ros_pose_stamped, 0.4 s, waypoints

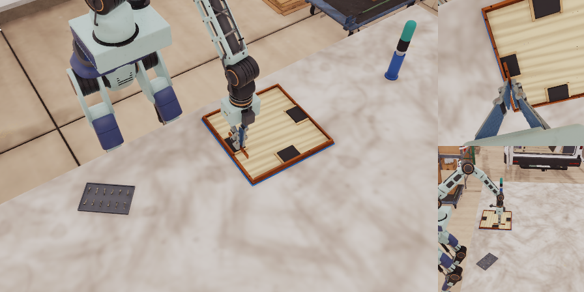R 528 138 69, -1 0 -100, 6 100 0, 5. Base. Camera 1208 -375 1099, -53 34 -78, 56 83 -1
pose: {position: {x: 0.5285, y: 0.1384, z: 0.0686}, orientation: {x: -0.030, y: -1.000, z: 0.000, w: 0.004}}
gripper: {position: 0.0050}
base: {forward: 0.0000, left: 0.0000, turn_left: 0.000}

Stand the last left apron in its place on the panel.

pose: {position: {x: 0.5816, y: 0.1155, z: 0.0510}, orientation: {x: -0.030, y: -1.000, z: 0.000, w: 0.003}}
gripper: {position: 0.0003}
base: {forward: 0.0000, left: -0.0001, turn_left: 0.000}
